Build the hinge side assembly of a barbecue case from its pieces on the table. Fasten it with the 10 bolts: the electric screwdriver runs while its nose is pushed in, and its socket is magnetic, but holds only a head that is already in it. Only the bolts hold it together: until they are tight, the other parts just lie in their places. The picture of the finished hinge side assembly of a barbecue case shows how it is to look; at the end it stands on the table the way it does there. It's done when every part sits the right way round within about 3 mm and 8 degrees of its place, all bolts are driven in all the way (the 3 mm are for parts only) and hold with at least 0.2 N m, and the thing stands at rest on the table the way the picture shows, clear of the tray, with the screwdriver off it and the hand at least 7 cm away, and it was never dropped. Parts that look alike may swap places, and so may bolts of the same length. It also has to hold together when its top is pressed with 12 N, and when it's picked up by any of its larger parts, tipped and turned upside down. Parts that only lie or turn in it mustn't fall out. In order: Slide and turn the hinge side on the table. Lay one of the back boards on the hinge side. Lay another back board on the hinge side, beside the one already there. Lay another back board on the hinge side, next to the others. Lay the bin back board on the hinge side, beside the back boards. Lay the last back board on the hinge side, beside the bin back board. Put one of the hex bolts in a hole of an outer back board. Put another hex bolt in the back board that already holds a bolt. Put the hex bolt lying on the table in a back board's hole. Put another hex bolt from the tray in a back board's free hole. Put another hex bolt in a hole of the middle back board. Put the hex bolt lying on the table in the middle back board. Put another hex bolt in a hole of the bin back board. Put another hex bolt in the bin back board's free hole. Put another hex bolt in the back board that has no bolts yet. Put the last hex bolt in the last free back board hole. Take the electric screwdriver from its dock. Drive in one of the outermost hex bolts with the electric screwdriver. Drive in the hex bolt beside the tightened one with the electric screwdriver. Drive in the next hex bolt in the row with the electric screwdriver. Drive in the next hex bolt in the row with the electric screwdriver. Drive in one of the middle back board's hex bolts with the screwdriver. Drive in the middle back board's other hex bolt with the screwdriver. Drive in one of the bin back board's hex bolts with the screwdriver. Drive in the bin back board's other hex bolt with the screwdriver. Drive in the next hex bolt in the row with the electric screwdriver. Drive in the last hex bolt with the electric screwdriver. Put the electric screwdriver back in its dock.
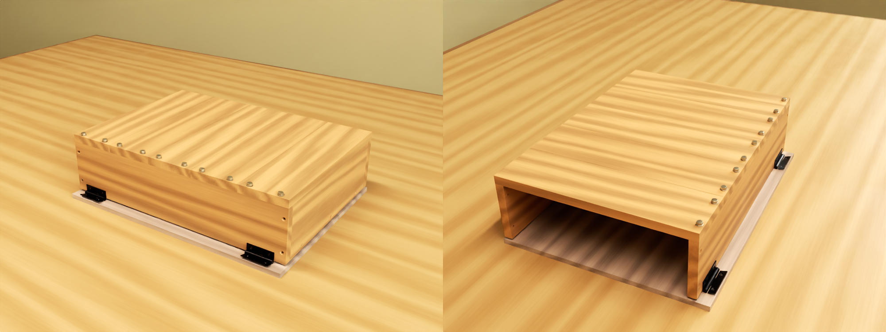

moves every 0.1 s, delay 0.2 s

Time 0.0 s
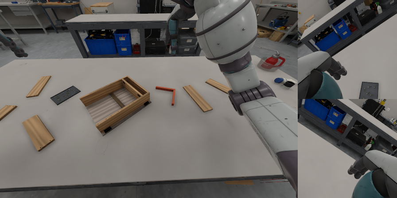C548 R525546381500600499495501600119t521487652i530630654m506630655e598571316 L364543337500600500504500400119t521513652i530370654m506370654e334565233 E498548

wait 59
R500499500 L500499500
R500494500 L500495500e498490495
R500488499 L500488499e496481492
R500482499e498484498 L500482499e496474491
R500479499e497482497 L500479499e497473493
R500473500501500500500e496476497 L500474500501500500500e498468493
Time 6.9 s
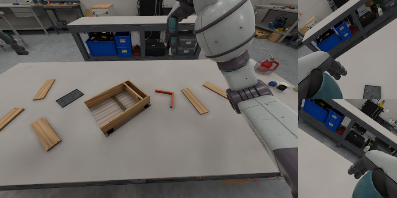C548 R525544384500600500495500600119t521487652i530630654m506630655e596569318 L364541339500600500504500400119t521513652i530370654m506370654e331556232 E498548

R500460500e494462491 L500460500e502457495
R500459500e493460489 L500459500e504457495
R500459499e492460486 L500460500e505458495
R500461499e491460482 L500461500501500500500e506459493
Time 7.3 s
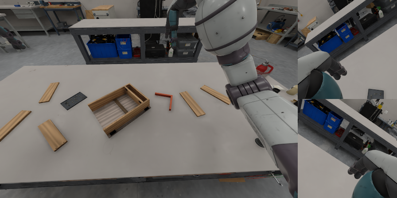C548 R525538386500600500495500600119t521487652i530630654m506630655e595564322 L364535342500600500504500400119t521513652i530370654m506370654e330549233 E498548

R500463500e490462479 L500464500e508461492
R500466500e488464476 L500467500e509464493
R500471500e488468473 L500471500e510468493
R500477500e487473470 L500476500e511473493
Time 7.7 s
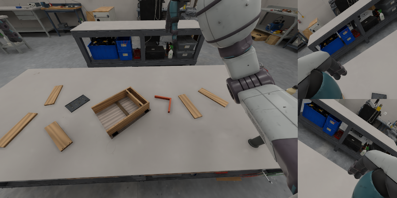C548 R525532389500600500495500600119t521487652i530630654m506630655e594560324 L363530344500600501504501400119t521513652i530370654m506370654e329544235 E498548

R500484500e486478469 L500483501e512479493
R500490501e486484469 L500489501499500500500e512485494
R500497501e486490470 L500496501e512491495
R500503502499500500500e487496473 L500502502e511497496
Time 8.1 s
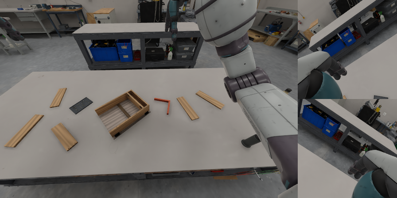C548 R524535392500600500495500600119t521487652i530630654m506630655e592564326 L363532348500600501504501400119t521513652i530370654m506370654e330546238 E498548

Re490497477 Le509500496
Re493496483
Le505499499
hold
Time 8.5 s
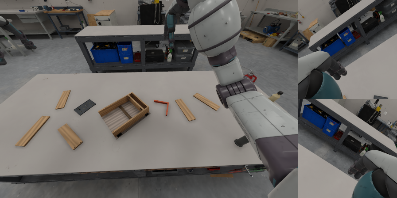C548 R524547398499600499495501600119t521487652i530630654m506630655e589575325 L363544354500600500504500400119t521513652i530370654m506370654e331556241 E498548

hold
L500497501500500500500
E505504
E509509
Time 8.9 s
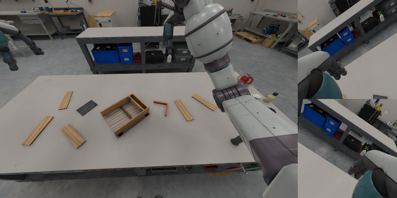C548 R524551400500600499495501600119t521487652i530630654m506630655e588578326 L363548356500600500504500400119t521514652i530370654m506370654e332561244 E498548

E510510
hold
hold
hold
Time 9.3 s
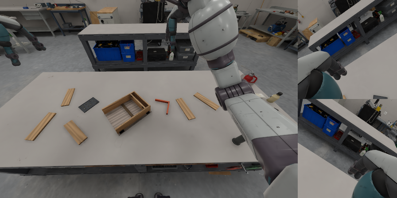C550 R529550400500600499498501600119t521487652i530630654m506630655e591578324 L367547360500600500501500400119t521514652i530370654m506370654e333560249 E500550

hold
hold
hold
hold
hold
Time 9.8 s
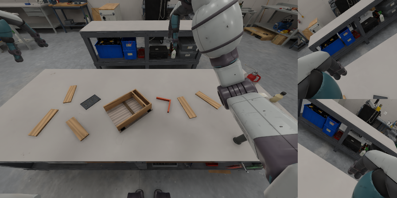C551 R530550399500600499499501600119t521487652i530630654m506630655e592578323 L368547361500600500500500400119t521514652i530370654m506370654e333560251 E500550

R500500500
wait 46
B497501500
B487505500
B473512500
B460517499
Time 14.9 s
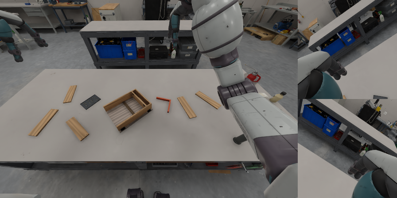C551 R530550399499600499499501600119t521487652i530630654m506630655e591577321 L368547361500600500500500400119t521514652i530370654m506370654e332560249 E500550

B456519499
B461517500
B475511500
hold
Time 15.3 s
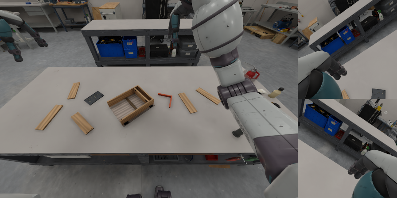C550 R531549400500600499499501600119t521487652i530630654m506630655e591578322 L368546361500600500501500400119t521514652i530370654m506370654e332560250 E500550

hold
hold
hold
hold
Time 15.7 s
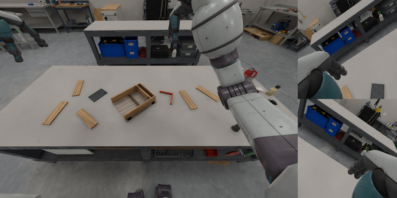C551 R530550399500600499499501600119t521486652i530630654m506630655e592578323 L368547361500600500500500400119t521514652i530370654m506370654e333560250 E500550

hold
hold
hold
hold
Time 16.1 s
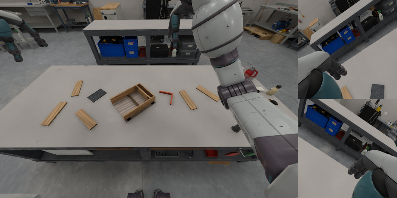C550 R530549400500600500499500600119t521486652i530630654m506630655e592578324 L368546361500600500501500400119t521514652i530370654m506370654e333560251 E500550

L500500501
hold
L499499498
hold
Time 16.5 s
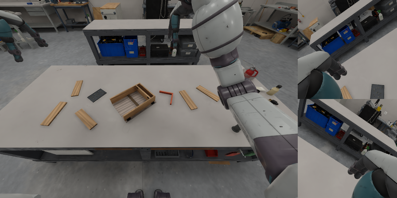C551 R531550399499600499499501600119t521486652i530630654m506630655e592577323 L368547361500600500500500400119t521514652i530370654m506370654e333560250 E500550

L501501501
hold
hold
hold
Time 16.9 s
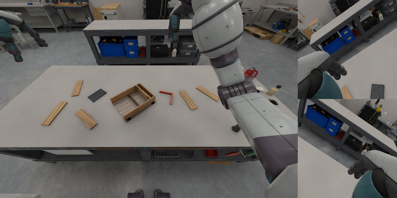C551 R530550399500600499499501600119t521486652i530630654m506630655e592578323 L368547361500600500500500400119t521514652i530370654m506370654e333560251 E500550

hold
hold
hold
hold
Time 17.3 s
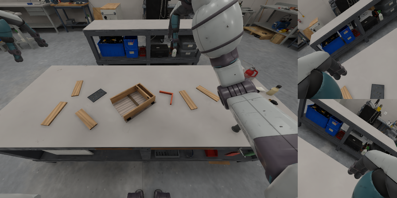C551 R530550399500600499499501600119t521486652i530630654m506630655e592578323 L368547361500600500500500400119t521514652i530370654m506370654e333560251 E500550

R498504499500499500500t500503501i500497501m500497500e504500498 L502504501500499500500t500497501i500503501m500503500
R495510497500498500500t500504501i500495501m500495500e512499496 L506510502500498500500t500496501i500505501m500505500
R491521494500496500500t500504501i500494501m500495500e523498491 L512521505500496500500t500492501i500508501m500508500
R486532490500493500500t500504501i500495500m500495500e532497487 L519533508500493500500t500496501i500505500m500505500
R483540487500491501500t500506500i500494500m500493500e530503484 L524542510500491500500t500495500i500505500m500506500
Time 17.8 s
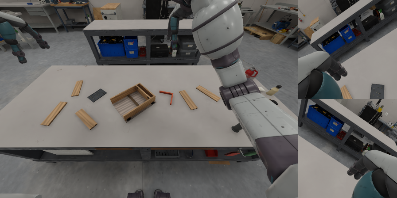C550 R529554398500600499496501600114t522490653i530624655m506626654e597577322 L370551362500600500503500400113t522509653i530376655m506375654e333562251 E500550

R481546486500490501500t500509500m500491500 L526548510500490500500t500495500i500504500m500505500
R479549486500489501500t500511500i500494500m500489500 L526549510501490500500t500492500i500507500m500508500
R477549485500489501500t500510500i500493500m500495500 L526550510501490500500t500491500i500509500m500509500
R478549486500489501500t500510500i500490500m500495500e504527484 L526550511500489500500t500490500i500510500m500511500
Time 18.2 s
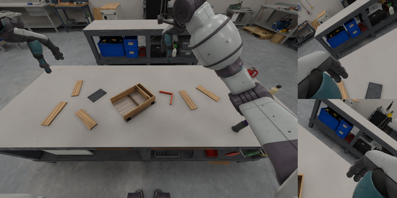C551 R521572393500600500482500598097t522500653i530618655m506616654e604582315 L380569366500600500517500401099t522502653i530383655m506382654e335570252 E500550

R478547486500489501500t500504500i500490500m500495500 L527550511500489501500t500489500i500511500m500511500
R479548486500490501500t500505500i500489500m500492500 L528549511500490501500t500489500i500511500m500511500
R479548485500490501500t500506500i500491500m500490500 L528549510500490501500t500490500i500510500m500510500
R479548486500490500500t500510500i500490500m500489500 L527550510500490500500t500491500i500510500m500511500
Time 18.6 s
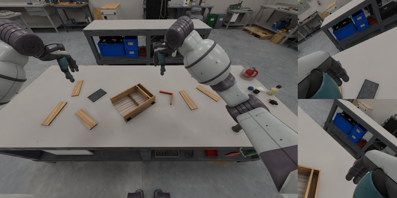C551 R512591387500600500468500595079t522508653i530605655m506609654e605593309 L391589370500600500532500405073t522489654i530396655m506396654e341581256 E500550

R478548486500489500500t500510500i500495500m500489500 L526550511501490500500t500491500i500505500m500505500
R477548486500489501500t500510500i500495500m500489500 L526549511501490501500t500491500i500505500m500505500
R478549486500489501500t500509500i500495500m500495500 L526550511500489501500t500493500i500506500m500505500
R479548486500490501500t500508500i500494500m500495500e498519485 L527550511500489500500t500497500
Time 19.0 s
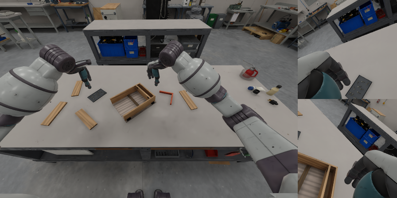C551 R503611381500600500454500589057t522519653i530597655m506596654e604603303 L402610375500600501545501411053t522478654i530405655m506405654e351594262 E500550

R479548485500490500500t500503500i500494500m500496500 L528550511500490500500t500501500i500501500m500501500
R479546486500490500500t500498500i500499500m500499500 L528548510501490501500t500493499i500505499m500502500e528526512
R480544486500490501500t500505499i500495499m500498499 L526546510501490501500t501486497i500509498m500504499
R483537488500492501500t501513498i500491498m500496499 L522539509500492501500t501484497i500511498m500506499
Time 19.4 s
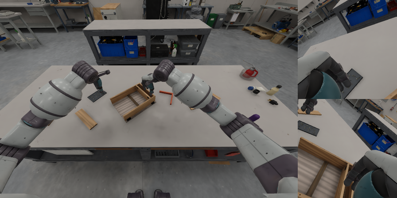C551 R494630375500600500442500581045t522525653i530590655m506590654e603611297 L413630379500600500558500419045t522475653i530410655m506409654e362607267 E500550

R488527491501494501500t501518497i500488498m500494499 L516529506500494500500t499504500i500497500m500501500
R492515495t500498501i500503501m500500501 L509517503t499510502m500498501
R497506498500498500500 L503507501i500492502
Rt499489502 Li500497501
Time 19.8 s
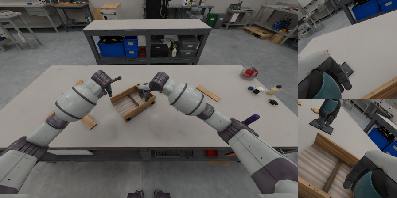C551 R489642371499600500435499576026t522538652i530581653m506586654e601615293 L420642382500600501565501424036t521469652i530413654m506412654e370614270 E500550

R500500500500500500500
hold
hold
hold
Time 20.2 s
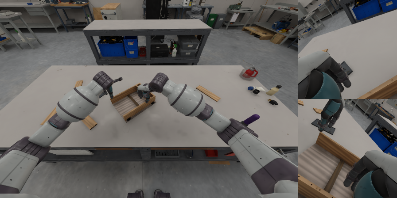C551 R489643371500600500434500575042t521527654i530589655m506589655e601616293 L420643382500600501565501424043t521474653i530410655m506411655e371614270 E500550

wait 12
R502502502 L501502501
R506507505 L505508505
R510514507 L509515508500501500500
R513522509 L511522510
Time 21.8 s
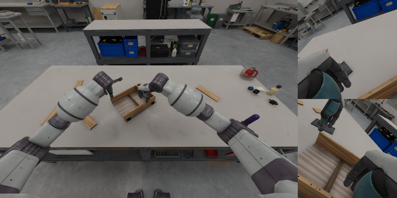C550 R490644372499600500434500575042t521527654i530589655m506589655e602616293 L420644383500600501565501424043t521474653i530410655m506411655e372615271 E500550

R511526508500501501500 L510525509
R506525505 L506526505500501500500e506505500
R502522501 L502522502
R500517500 L499516500
